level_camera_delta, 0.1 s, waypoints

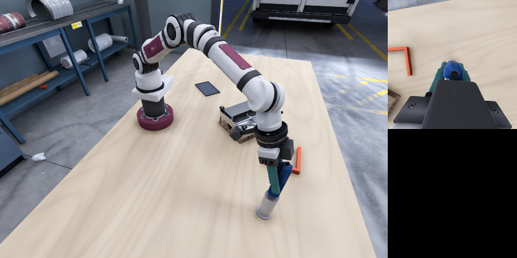R 214 432 278, 30 93 -20, -55 0 -83, 29. Camera 591, 0 66 75, 100 0 0

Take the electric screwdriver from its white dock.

R499483500499499501471
